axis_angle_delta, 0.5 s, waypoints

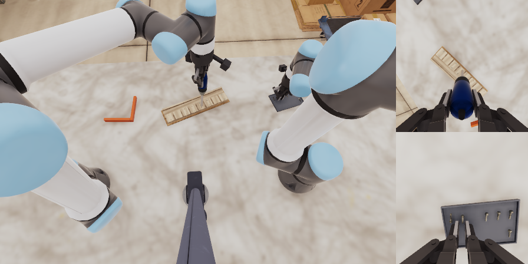R 425 -427 38, 0 0 -100, 16 -99 0, 10. L 390 -47 235, -1 -3 -100, -91 41 -1, 36. Camera -100 -3 841, 41 -2 -91, -6 -100 0

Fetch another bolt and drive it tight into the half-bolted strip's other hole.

right position: 0.0 0.0 -0.8
left position: -0.1 -0.1 -0.4; gripper: 2.6
